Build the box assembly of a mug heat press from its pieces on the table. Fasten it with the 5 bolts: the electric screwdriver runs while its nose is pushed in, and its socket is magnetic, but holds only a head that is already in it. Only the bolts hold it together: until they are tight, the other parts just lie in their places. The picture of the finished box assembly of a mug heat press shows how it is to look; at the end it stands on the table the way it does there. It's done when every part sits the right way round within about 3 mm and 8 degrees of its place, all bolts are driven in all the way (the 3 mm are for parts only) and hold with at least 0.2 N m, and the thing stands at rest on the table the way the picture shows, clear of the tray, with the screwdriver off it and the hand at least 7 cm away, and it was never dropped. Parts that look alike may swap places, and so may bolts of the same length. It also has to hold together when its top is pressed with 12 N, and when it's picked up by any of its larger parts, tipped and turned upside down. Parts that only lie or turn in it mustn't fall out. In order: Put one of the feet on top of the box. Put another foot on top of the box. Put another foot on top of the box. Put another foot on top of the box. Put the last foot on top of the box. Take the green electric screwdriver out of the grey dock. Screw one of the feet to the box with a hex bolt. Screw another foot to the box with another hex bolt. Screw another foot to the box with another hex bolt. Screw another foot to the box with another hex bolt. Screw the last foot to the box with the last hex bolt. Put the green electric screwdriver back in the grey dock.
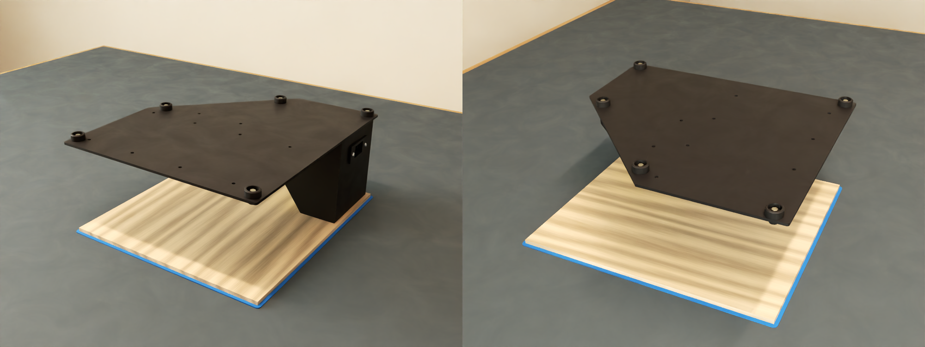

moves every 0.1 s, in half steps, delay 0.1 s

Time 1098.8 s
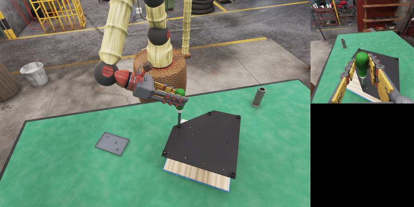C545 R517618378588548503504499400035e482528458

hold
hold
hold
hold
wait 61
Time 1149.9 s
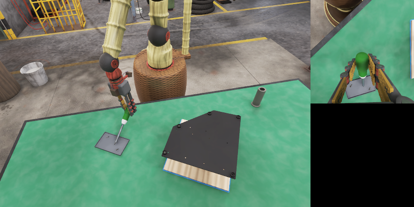C545 R456669415515599493585484449035e481525479

R492496482
R493496480
R493496480
R492496485
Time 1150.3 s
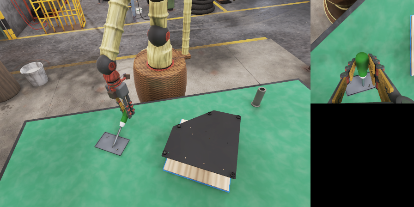C545 R454669410515599493585484449035e479527476

R493496487
R494496490
R496496491
R497496494502500501500
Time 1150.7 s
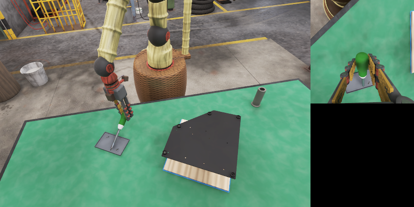C545 R452669407515599493585484449035e478527474

R497496496503498504500
R499494497505494507500
R501494498506492510500
R501494498503498504500
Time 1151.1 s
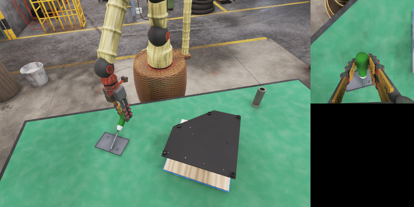C545 R452669406511599496586488451035e479527473

R500494500494506490500
R497494501488512480500
R497494501487514477500
R499492502492512482500
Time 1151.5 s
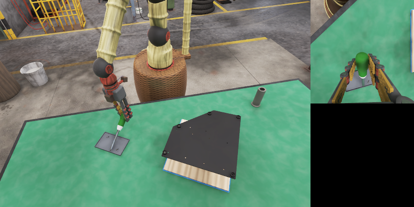C545 R451669406518598492583480448035e476528474

R500492500
R503490504
R507490508
R509486516
